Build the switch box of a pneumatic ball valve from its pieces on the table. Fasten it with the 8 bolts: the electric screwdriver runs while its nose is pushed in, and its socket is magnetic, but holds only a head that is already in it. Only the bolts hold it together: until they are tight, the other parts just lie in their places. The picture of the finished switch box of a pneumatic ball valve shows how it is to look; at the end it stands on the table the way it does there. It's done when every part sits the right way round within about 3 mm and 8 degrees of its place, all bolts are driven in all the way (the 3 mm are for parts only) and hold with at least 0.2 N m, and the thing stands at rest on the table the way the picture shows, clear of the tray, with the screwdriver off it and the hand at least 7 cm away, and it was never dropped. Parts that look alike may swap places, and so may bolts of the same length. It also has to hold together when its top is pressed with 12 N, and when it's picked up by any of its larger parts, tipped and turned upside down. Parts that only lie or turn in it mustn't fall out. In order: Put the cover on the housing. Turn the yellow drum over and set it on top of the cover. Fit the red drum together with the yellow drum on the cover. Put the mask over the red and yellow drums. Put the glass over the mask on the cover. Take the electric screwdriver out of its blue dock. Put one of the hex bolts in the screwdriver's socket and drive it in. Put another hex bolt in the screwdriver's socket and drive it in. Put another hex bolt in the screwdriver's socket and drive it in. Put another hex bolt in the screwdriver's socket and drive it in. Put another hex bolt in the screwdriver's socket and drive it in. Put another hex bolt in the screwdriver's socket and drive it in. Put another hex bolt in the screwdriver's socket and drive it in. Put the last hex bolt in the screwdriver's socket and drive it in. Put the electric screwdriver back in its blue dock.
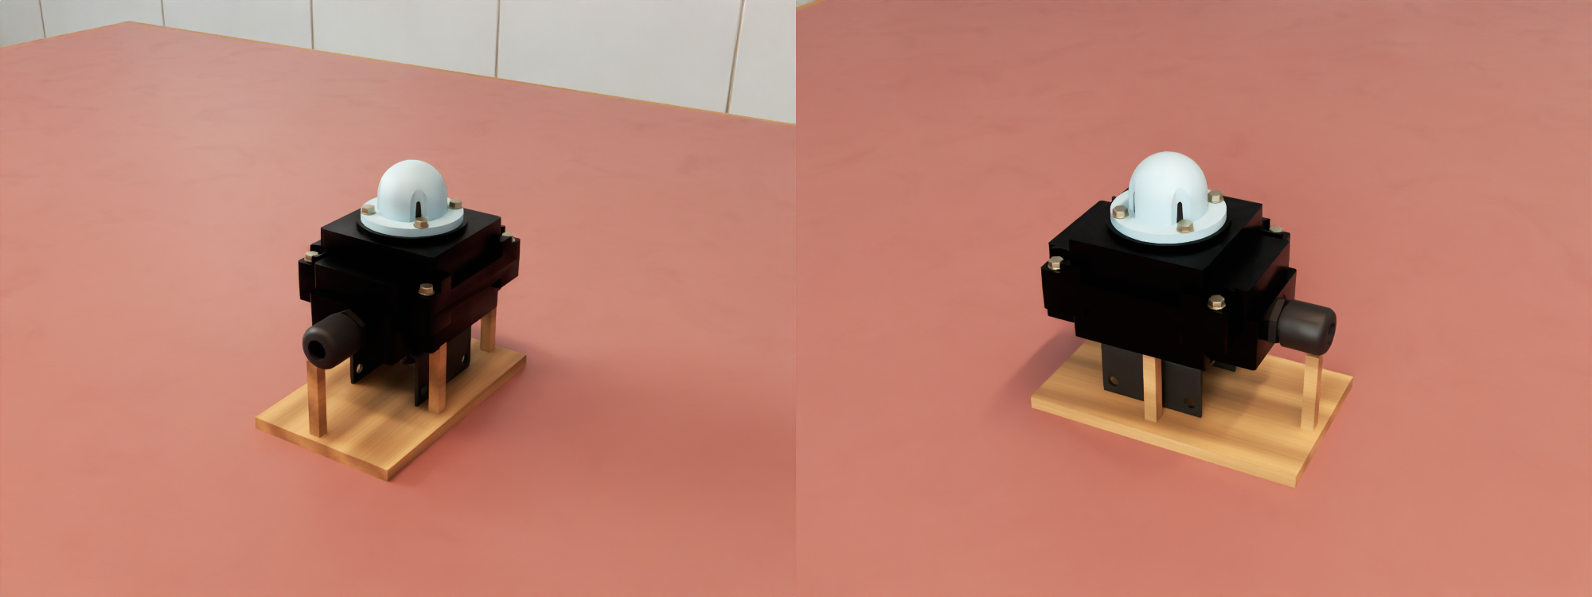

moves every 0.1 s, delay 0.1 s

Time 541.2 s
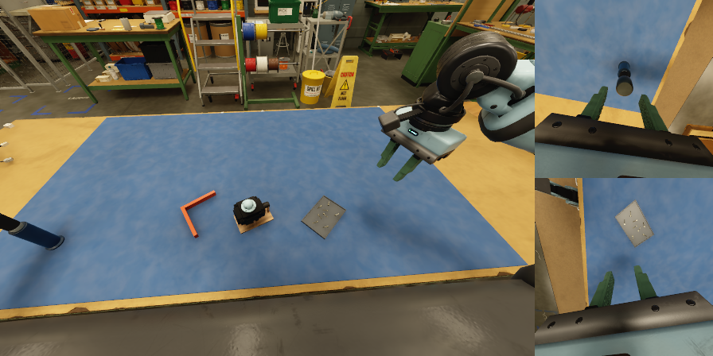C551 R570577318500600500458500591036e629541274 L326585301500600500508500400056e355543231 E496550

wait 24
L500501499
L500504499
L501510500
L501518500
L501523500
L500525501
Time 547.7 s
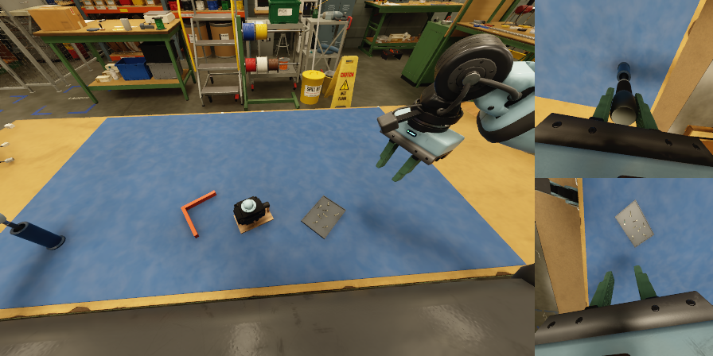C551 R570578319500600500458500591036e629541274 L326590301500600500508500400035e355544230 E496550

L500463500
L500463500
L501467500
L501474500
L500482500
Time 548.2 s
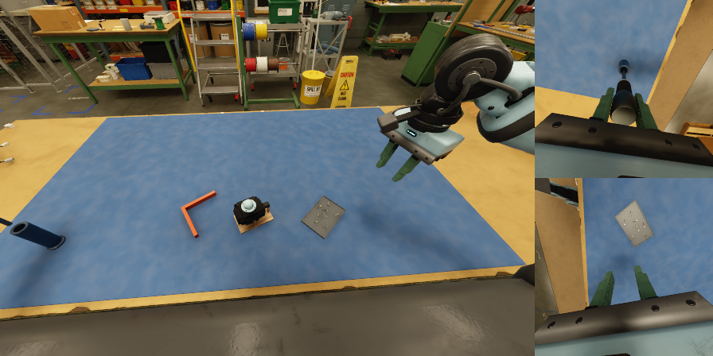C551 R570578319500600500458500591036e629541274 L327570301500600500508500400035e356540234 E496550

L500489501
L500494501
hold
hold
hold
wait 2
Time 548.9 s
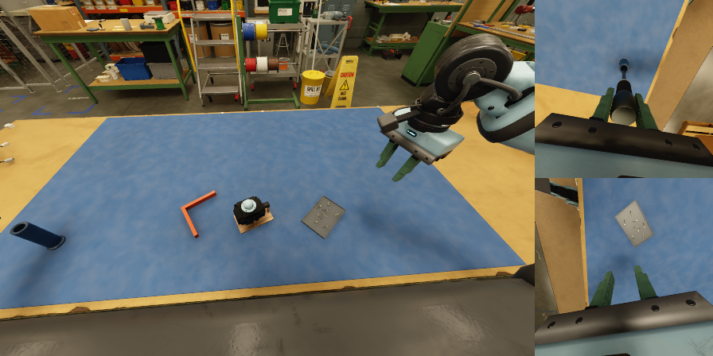C551 R570578319500600500458500591036e629541274 L327565301500600500508500400035e357538236 E496550

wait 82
R500499500500501500474
R499498500500504500500
R498499500500509500500
R497503499500516500500
R495507499500523500500
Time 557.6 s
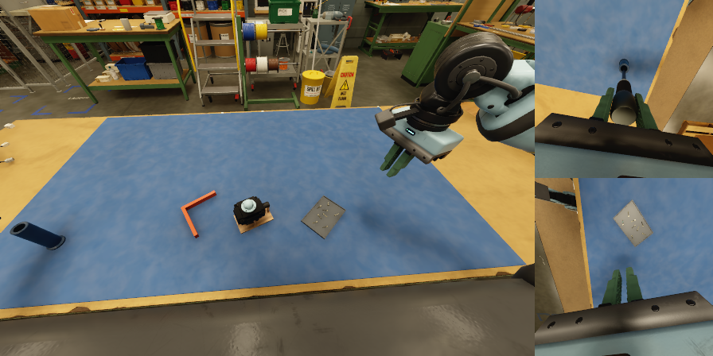C551 R569578319500600500467500594010e629541274 L327565301500600500508500400035e357538236 E496550

R494511499500529500500
R493514498500532500500
R493516498500533500500
R493516498500533500500e499502502
R492516499500532500500
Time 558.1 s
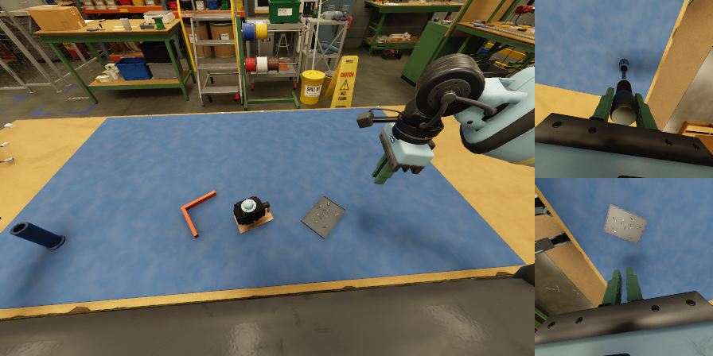C551 R565585318500600500523500597010e628543275 L327565301500600500508500400035e357538236 E496550

R492516499500532500500
R493516498500533500500
R493517498501533500500
R492518498500532500500
R492518499500532500500
